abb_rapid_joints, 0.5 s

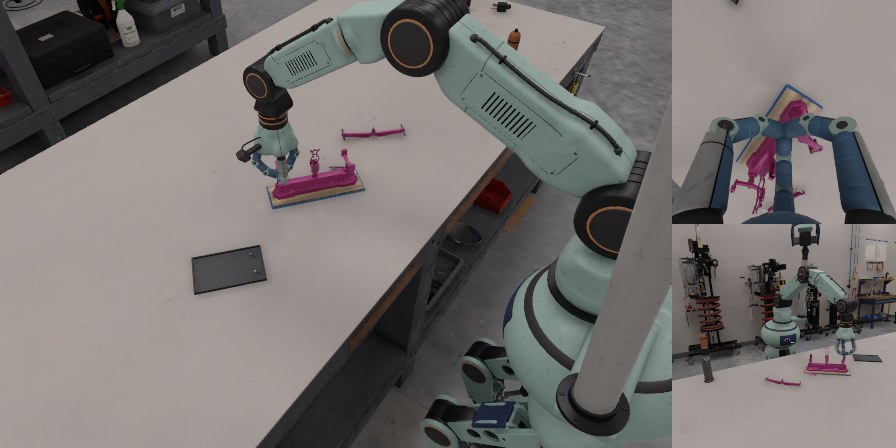R joints -4 49 67 -1 55 38, 611 47 83, 0 0 -100, 83 -55 0, 0, tips 0 -7 131, 7 3 131, -7 4 131. Torso joints 253. Base. Camera -14 649 836, 42 -54 -73, -79 -61 -1
MoveAbsJ [-4.1,49.2,66.9,-0.6,54.6,38.1], vmax, fine, tool0;
g_MoveTo 0.0;
Set_thumb [0.0,-7.3,131.4];
Set_index [7.0,2.9,131.1];
Set_middle [-6.7,3.7,131.2];
Set_torso [253.1];
Set_base [0.0,0.0,0.0];

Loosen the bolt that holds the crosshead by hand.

MoveAbsJ [-4.2,49.3,67.0,-0.8,54.3,-20.5], vmax, fine, tool0;
Set_thumb [0.0,-3.7,129.0];
Set_index [1.0,0.1,127.1];
Set_middle [-1.0,0.8,127.8];
